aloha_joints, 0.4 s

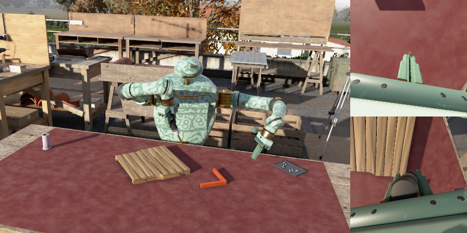R joints 130 22 -89 71 -104 132 -43, 557 -95 251, -25 18 -95, -73 61 31, 32. L joints 112 71 -94 97 138 -89 141, 551 342 73, 7 -43 -90, -100 -7 -5, 2. Torso joints 148. Base. Camera 2092 -129 826, -94 3 -33, 2 100 3
[1.949, 1.245, -1.639, 1.690, 2.413, -1.547, 2.469, 0.02, 2.264, 0.385, -1.556, 1.246, -1.808, 2.308, -0.747, 0.29, 0.148, 0.000, 0.000, 0.000]

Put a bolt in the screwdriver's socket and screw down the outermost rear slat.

[1.899, 1.165, -1.627, 1.803, 2.404, -1.268, 2.533, 0.00, 2.136, 0.223, -1.432, 1.019, -1.718, 2.266, -0.339, 0.00, 0.150, 0.000, 0.000, 0.000]
